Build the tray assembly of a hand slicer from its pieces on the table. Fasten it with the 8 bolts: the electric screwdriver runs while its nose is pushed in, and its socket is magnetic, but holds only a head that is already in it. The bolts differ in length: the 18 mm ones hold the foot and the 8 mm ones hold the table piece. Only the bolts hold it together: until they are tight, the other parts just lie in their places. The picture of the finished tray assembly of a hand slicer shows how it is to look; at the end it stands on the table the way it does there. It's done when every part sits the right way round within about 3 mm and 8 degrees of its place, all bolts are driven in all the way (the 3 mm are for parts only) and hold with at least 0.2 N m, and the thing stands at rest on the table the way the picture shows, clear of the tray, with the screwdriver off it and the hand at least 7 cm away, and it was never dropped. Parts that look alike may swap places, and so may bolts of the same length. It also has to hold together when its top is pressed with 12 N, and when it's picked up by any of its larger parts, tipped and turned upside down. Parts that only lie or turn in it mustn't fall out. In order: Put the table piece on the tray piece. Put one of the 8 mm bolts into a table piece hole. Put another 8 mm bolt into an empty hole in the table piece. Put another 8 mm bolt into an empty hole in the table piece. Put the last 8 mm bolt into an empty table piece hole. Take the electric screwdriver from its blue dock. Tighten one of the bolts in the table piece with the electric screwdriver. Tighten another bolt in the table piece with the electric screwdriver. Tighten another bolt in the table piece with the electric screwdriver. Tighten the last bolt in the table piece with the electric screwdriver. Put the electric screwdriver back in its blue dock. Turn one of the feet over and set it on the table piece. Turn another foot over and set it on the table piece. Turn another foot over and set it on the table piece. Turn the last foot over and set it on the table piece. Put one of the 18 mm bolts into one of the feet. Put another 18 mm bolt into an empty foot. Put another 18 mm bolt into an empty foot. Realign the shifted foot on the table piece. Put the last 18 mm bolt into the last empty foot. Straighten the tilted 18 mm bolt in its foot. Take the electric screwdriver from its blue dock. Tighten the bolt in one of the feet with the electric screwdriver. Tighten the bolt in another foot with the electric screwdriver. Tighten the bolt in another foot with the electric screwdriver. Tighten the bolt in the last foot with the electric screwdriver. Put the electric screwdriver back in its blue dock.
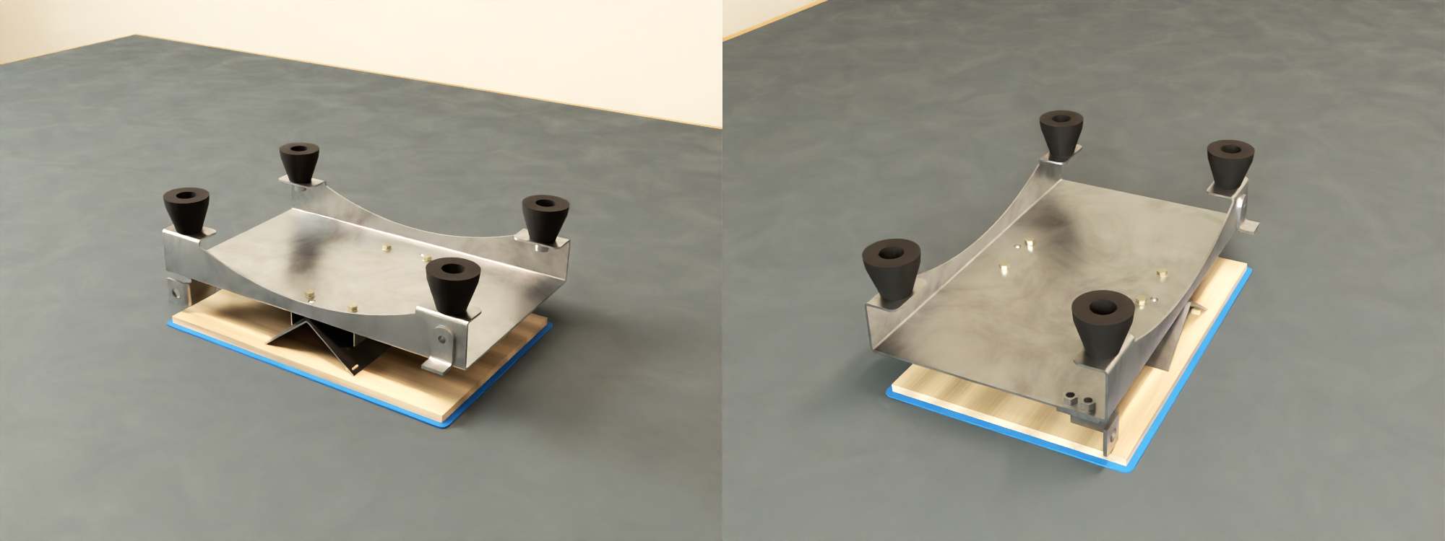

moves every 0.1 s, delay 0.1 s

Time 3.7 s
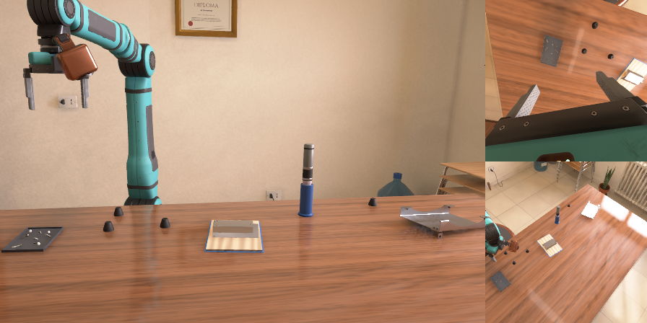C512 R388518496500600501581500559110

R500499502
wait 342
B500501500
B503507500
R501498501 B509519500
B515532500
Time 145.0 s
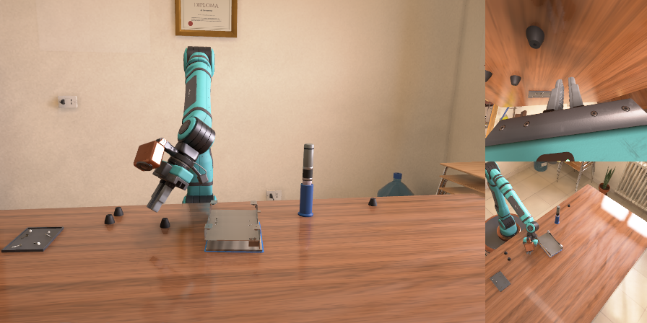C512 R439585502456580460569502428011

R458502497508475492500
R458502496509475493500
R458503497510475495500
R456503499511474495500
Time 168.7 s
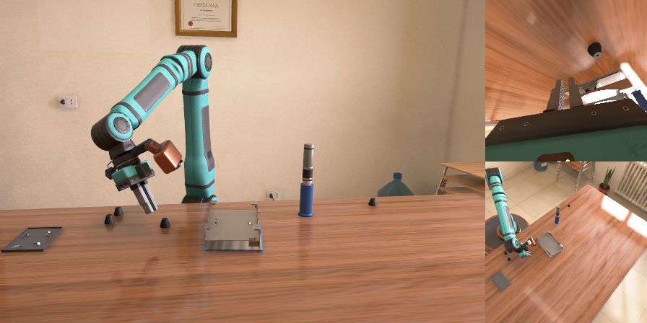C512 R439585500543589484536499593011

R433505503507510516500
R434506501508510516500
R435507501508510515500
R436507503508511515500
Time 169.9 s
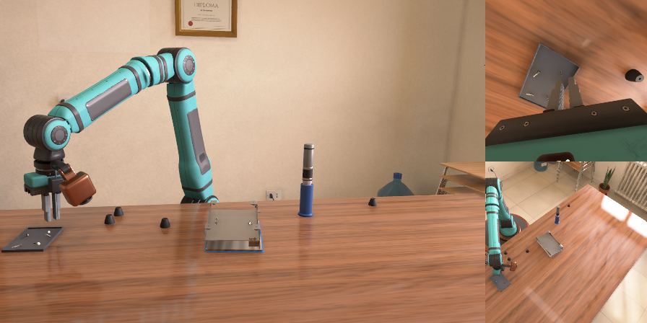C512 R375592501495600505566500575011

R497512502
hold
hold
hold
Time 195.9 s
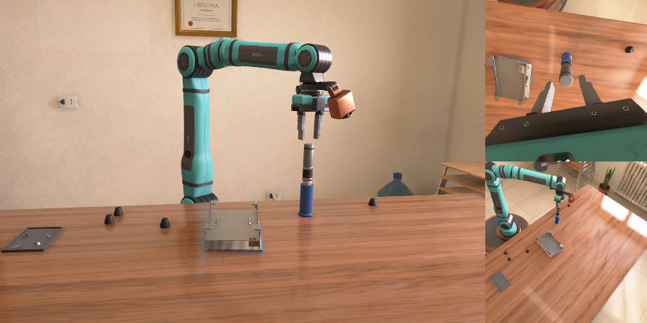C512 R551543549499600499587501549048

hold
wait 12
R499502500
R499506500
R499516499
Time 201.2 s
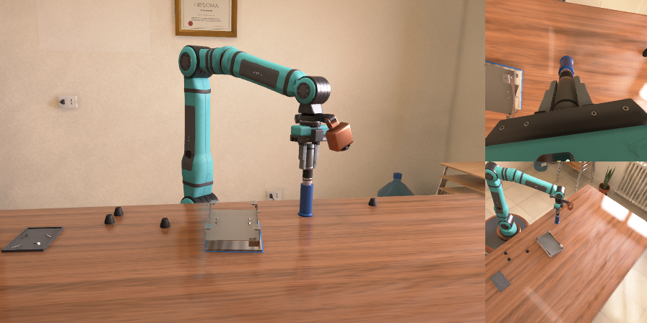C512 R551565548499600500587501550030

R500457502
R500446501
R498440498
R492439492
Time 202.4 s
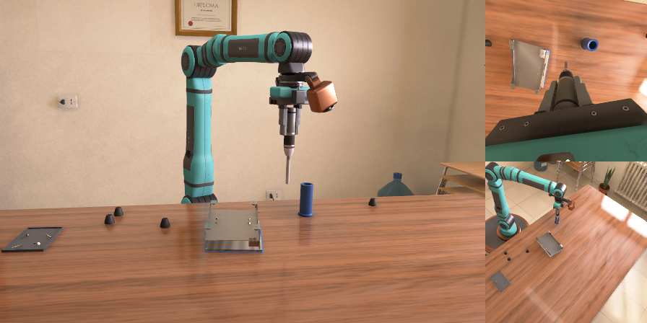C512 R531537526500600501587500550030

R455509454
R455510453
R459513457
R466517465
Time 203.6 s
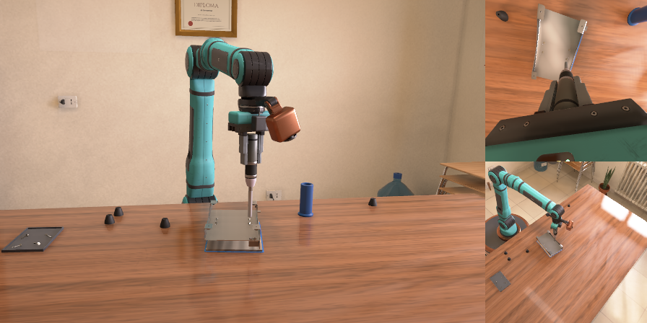C512 R506552499500600500587500549030

hold
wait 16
R500499502
R499500506
R499502510
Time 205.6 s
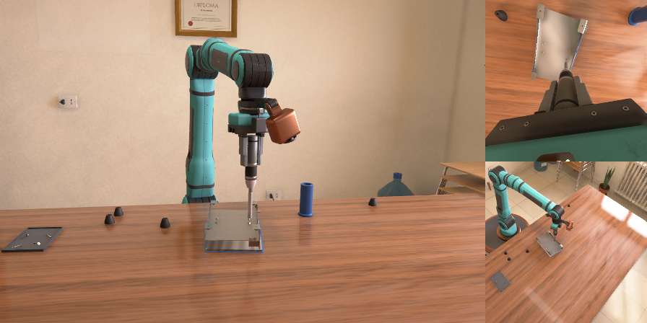C512 R506552499500600500587500550030

R499504510
R499505506
R500506502
R500505501
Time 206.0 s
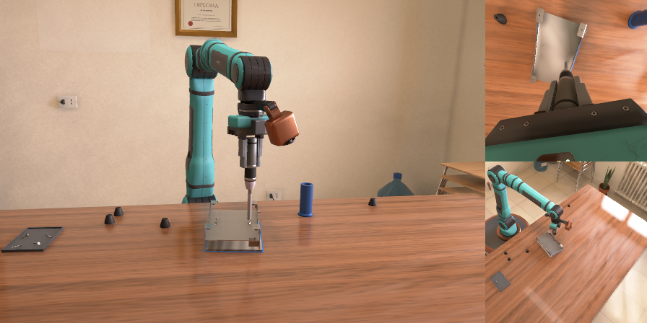C512 R506554502500600500587500550030

R500504501
R499502501
R500500500
R500498499
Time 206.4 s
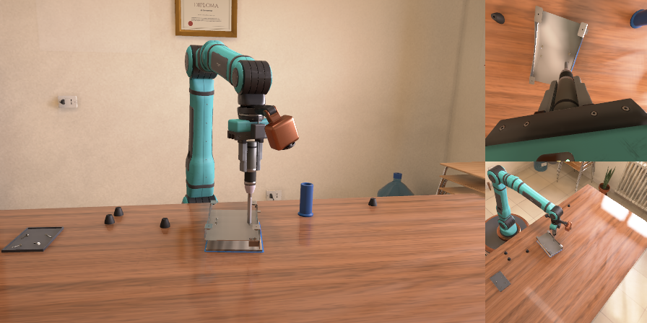C512 R506557502500600500587500550030

R501498499
R501498499
hold
R500497500
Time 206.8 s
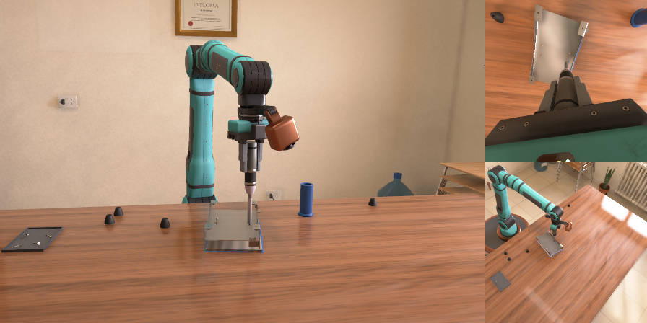C512 R506557501500600500587500550030

R501497500
R501497501
hold
R500497502
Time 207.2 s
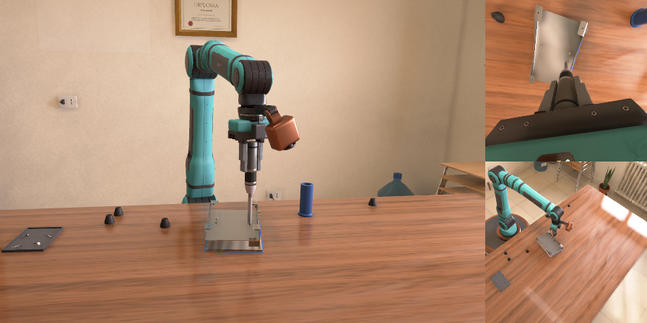C512 R506556501499600500587500549030

R500498502
hold
hold
hold
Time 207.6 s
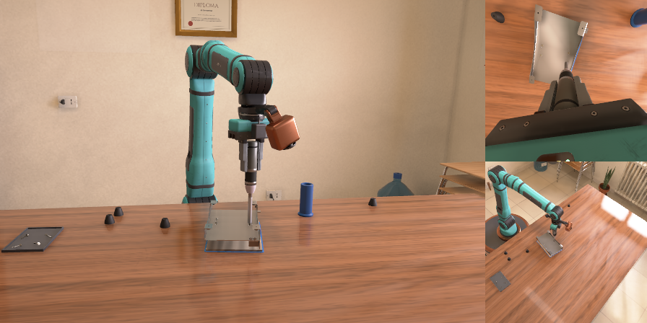C512 R506556501500600500587501549030

hold
hold
hold
hold
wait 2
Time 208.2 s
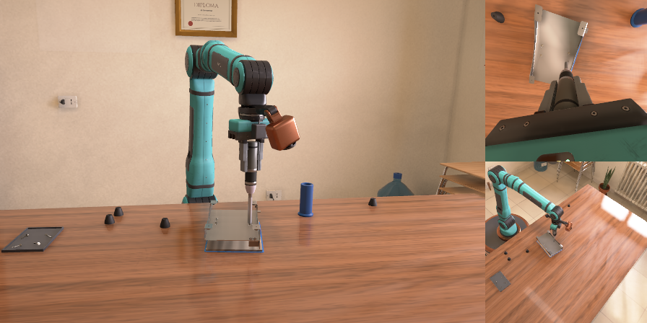C512 R506556501499600500587501550030

hold
hold
hold
hold
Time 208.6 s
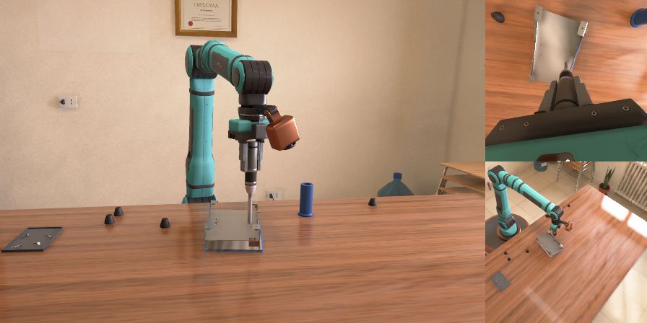C512 R506556501499600500587501550030

hold
R500496502
hold
R500496503
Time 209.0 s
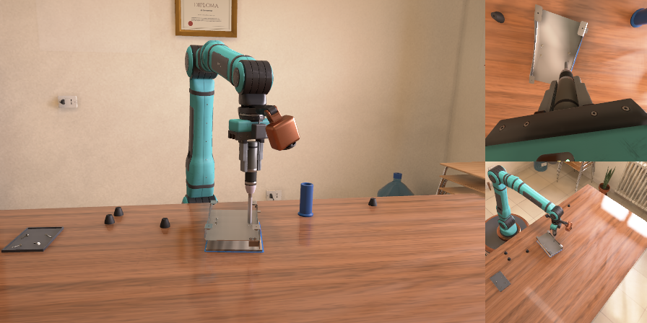C512 R506556501499600500587501550030

R500498503
R500500503
R500500501
R500500500
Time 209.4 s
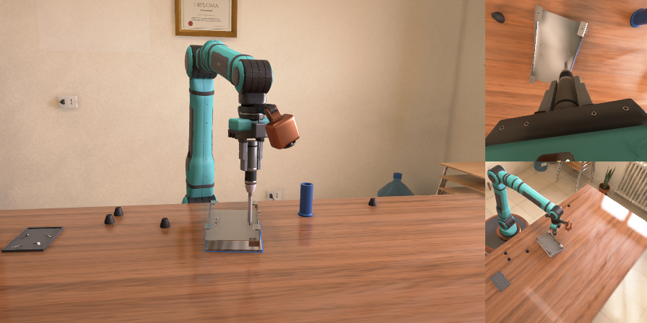C512 R506556501500600499587501549030

R500499499
R501498499
hold
R501497499
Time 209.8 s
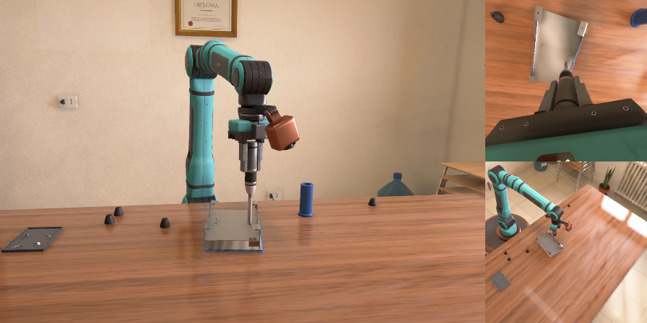C512 R506556501500600500587500550030

R501497500
hold
R500497502
R500498502
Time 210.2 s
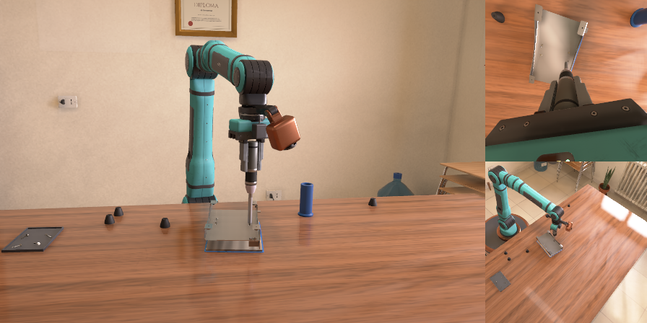C512 R506556501499600500587501549030

R499499502
hold
hold
R500498502
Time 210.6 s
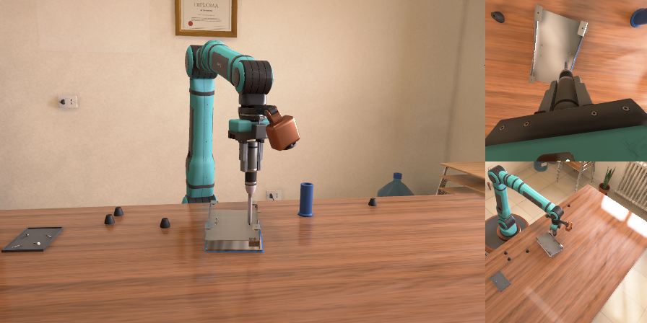C512 R506556501499600500587501550030

hold
hold
R500498501
hold
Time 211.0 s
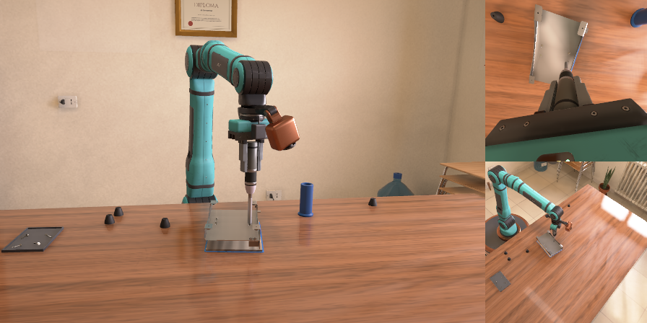C512 R506556501500600500587500550030

hold
hold
hold
hold
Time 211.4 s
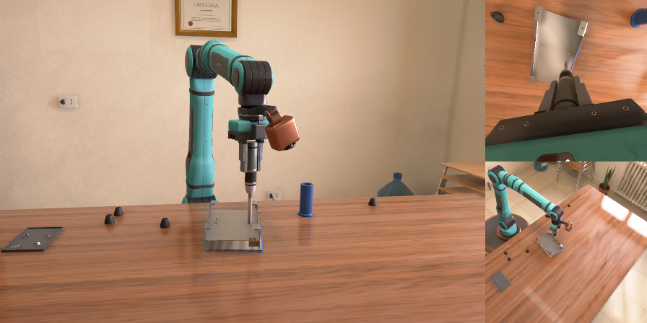C512 R506557501500600500587500550030

hold
hold
R500499501
R500501501
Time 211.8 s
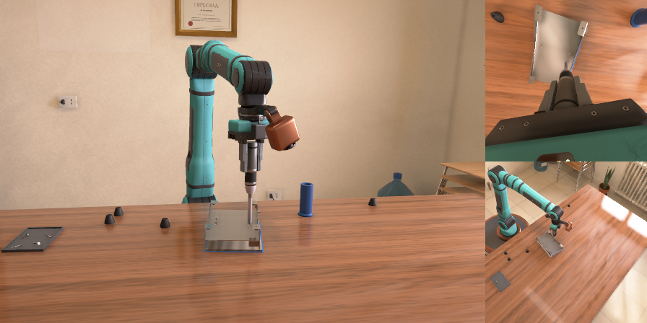C512 R506557501500600500587500550030

R500502502
R500503502
hold
R500503501
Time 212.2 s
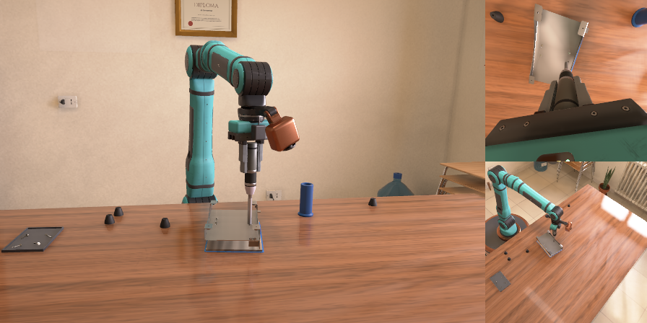C512 R506557501500600499587501549030

R500503501
hold
R500503501
R500503501
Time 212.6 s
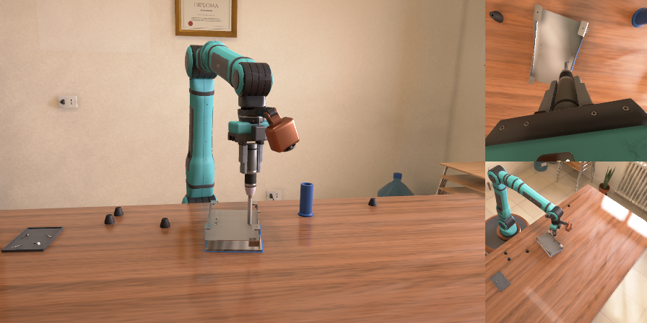C512 R506558501500600499587501550030

hold
hold
hold
R500503501
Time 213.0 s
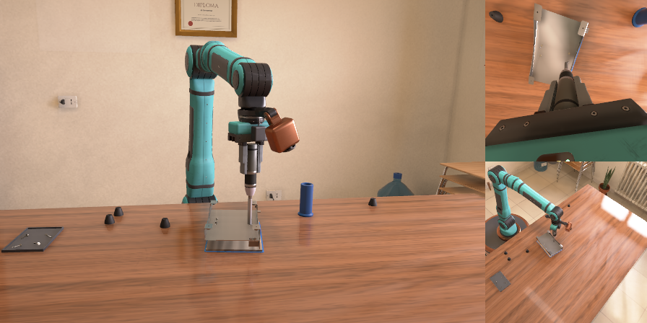C512 R506558501500600499587501550030

hold
hold
R500503501
hold
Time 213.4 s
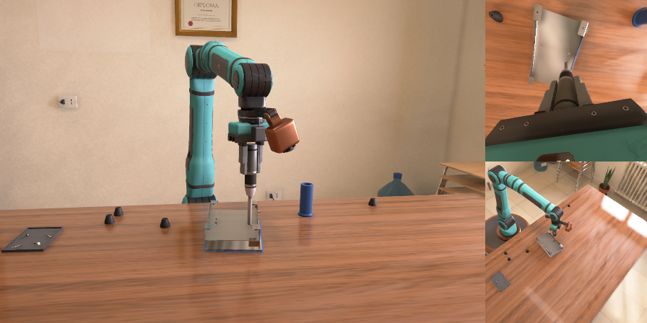C512 R506558501500600499587501550030

hold
hold
R500503502
hold
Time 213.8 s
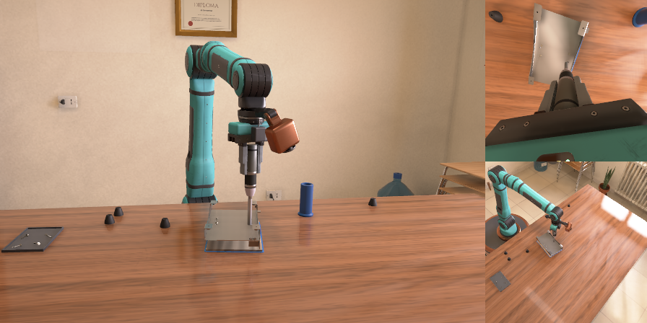C512 R506558501500600500587501550030

R501503501
hold
hold
hold
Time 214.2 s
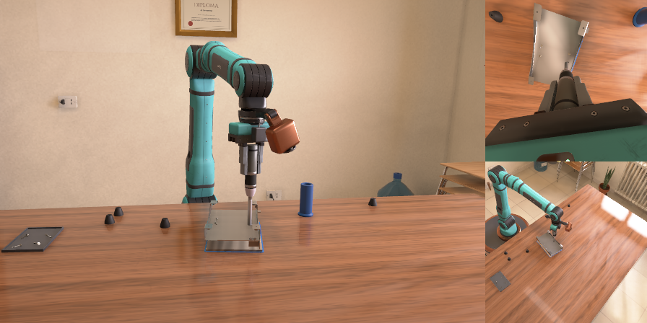C512 R506558501499600500587501550030

hold
R500502501
hold
hold
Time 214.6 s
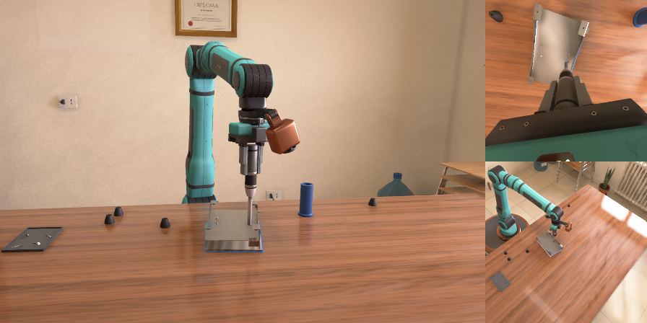C512 R506558501499600499586501550030

hold
R500502501
hold
hold
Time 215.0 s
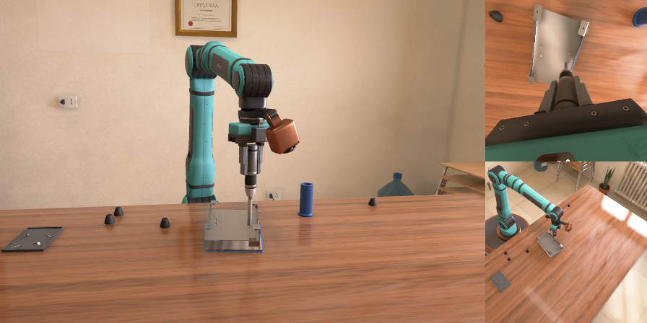C512 R506558501499600500587501550030

R500499501
R500494502
R495486503
R487479506
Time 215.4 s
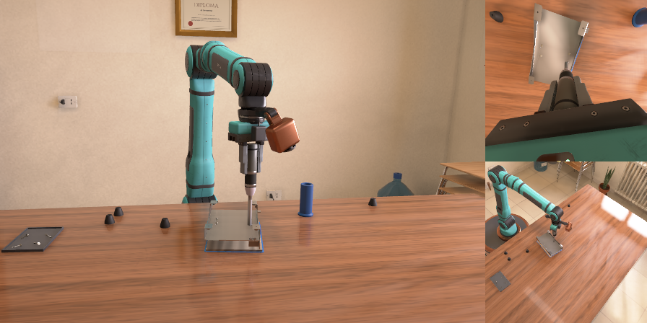C512 R506558501499600500587501550030

R473476510
R460483515
R456492516
R461497514
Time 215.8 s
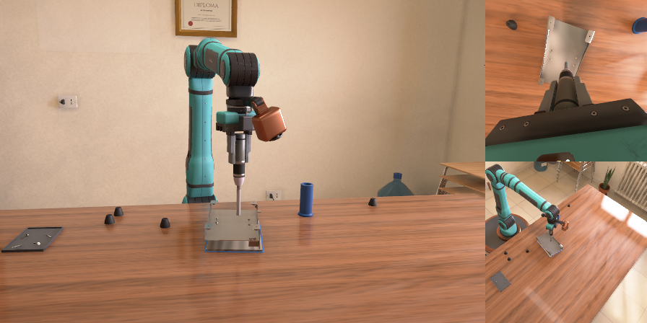C512 R496552504500600500587500549030

R472499510
R481500507
R489499505
R492498504
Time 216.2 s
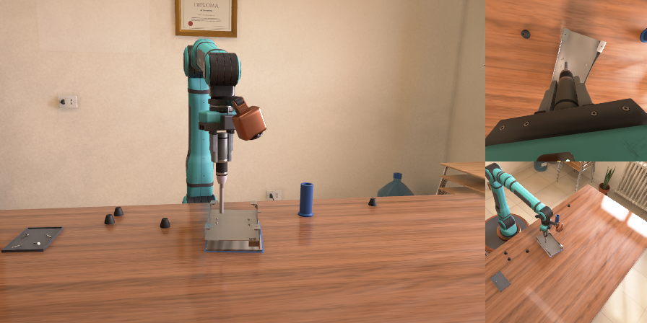C512 R486552507500600500587500549030

R495498502
hold
R498499501
hold
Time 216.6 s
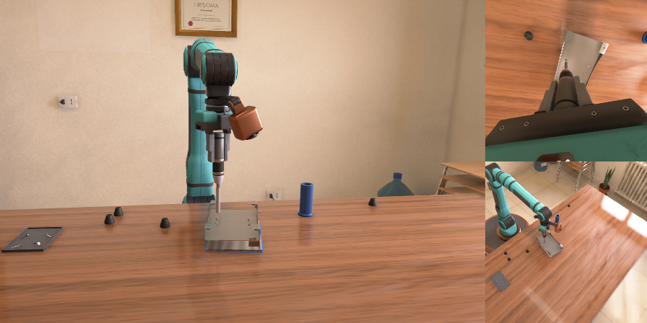C512 R484552508500600500587500550030

hold
hold
hold
hold
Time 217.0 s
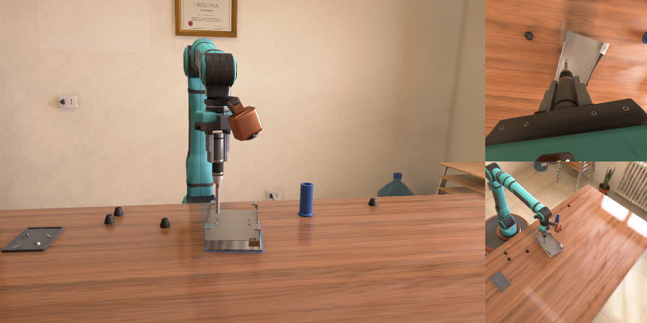C512 R484552508500600500587500550030

hold
hold
hold
hold
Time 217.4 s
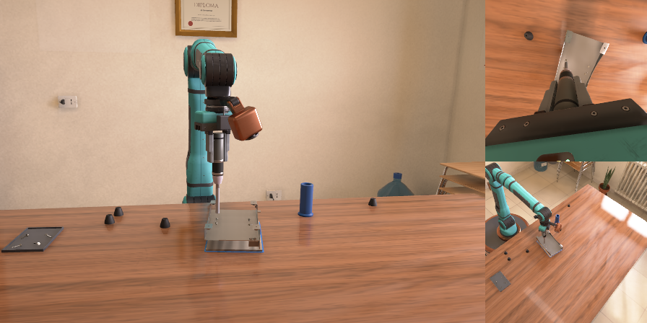C512 R484552508500600500587500550030

hold
hold
hold
hold
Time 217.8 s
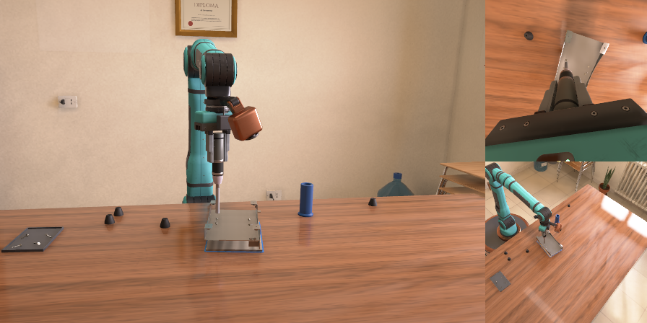C512 R484552508500600500587500550030

hold
hold
hold
hold
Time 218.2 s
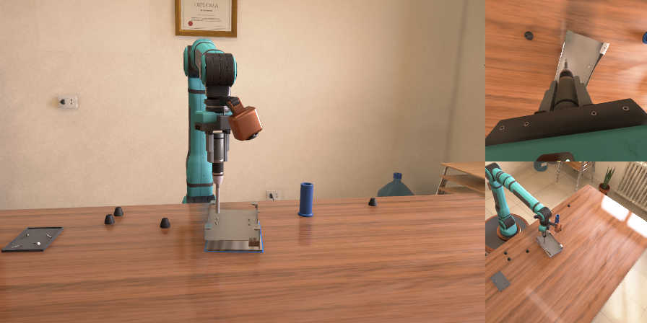C512 R484552508500600500587500550030

R499499504
R498502507
R498504508
R500505505
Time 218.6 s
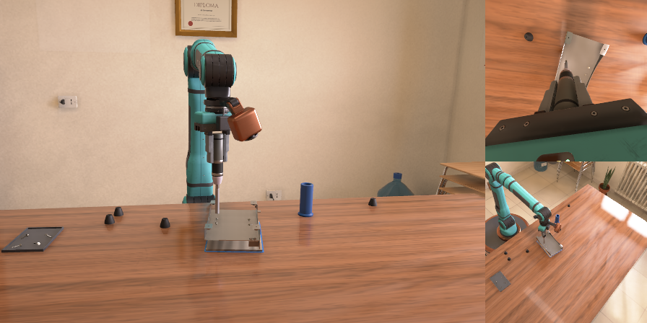C512 R484553509500600500587500550030

R501505502
R501506501
R500505501
R499503501
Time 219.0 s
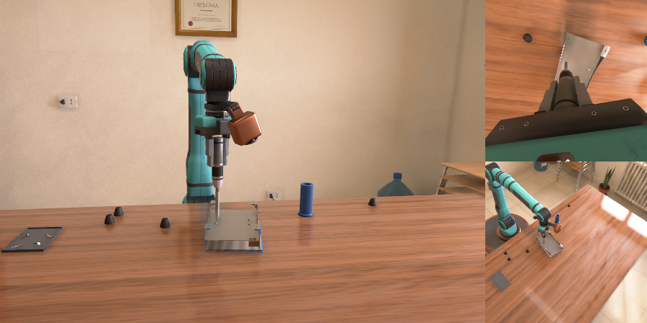C512 R484555509500600500587500550030

R499500500
R500499500
R500499499
hold
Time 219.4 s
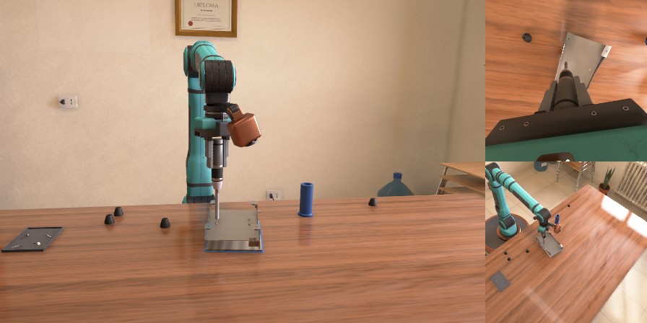C512 R484556509500600500587500550030

R500500500
R500500502
R500500502
R500500502
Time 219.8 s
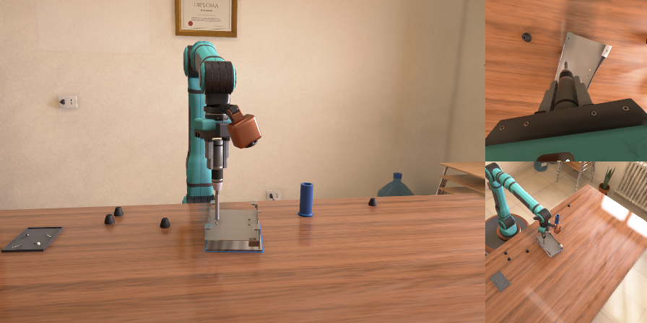C512 R484557509500600500587500550030

R500502501
R501503501
R501504502
hold
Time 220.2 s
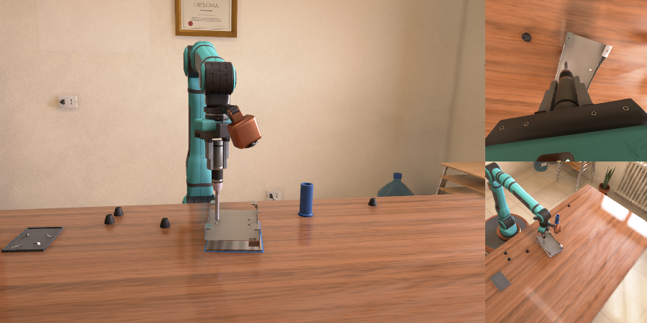C512 R484557509500600500587500550030

R500503501
hold
hold
R500502500
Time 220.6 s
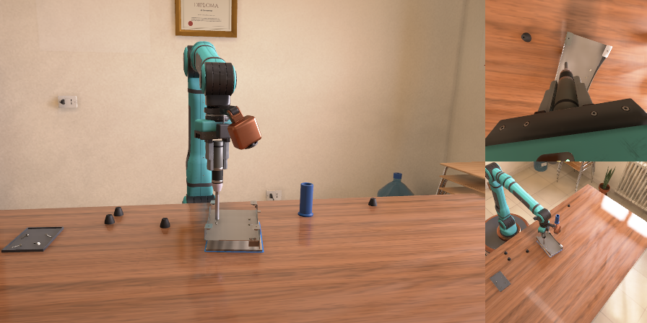C512 R484558509500600500587501550030

hold
R500503501
hold
hold
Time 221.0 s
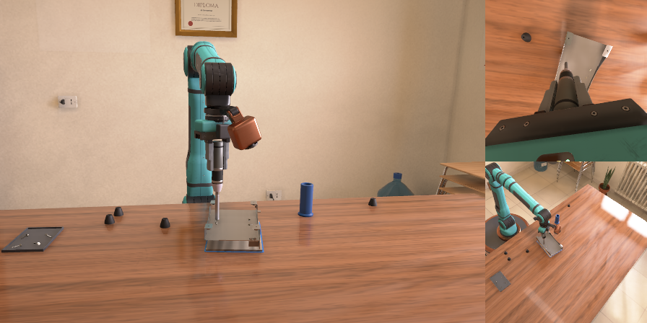C512 R484558509500600500587500550030

hold
hold
hold
R501502501
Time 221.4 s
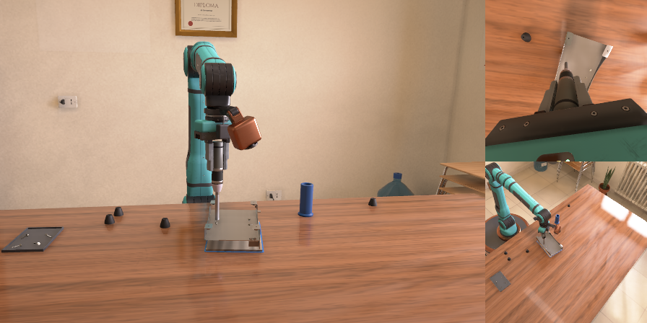C512 R484558509500600500587500550030

hold
R501502502
hold
R500503501
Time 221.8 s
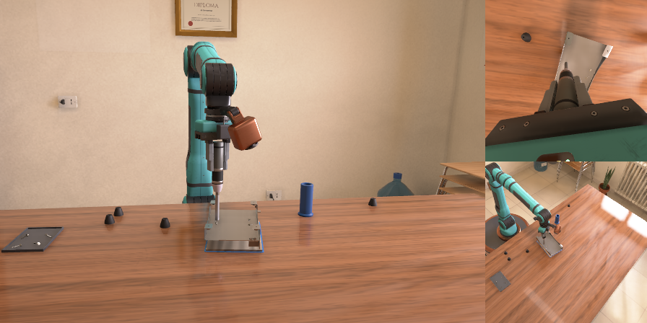C512 R484558509499600499587501550030

hold
hold
hold
hold
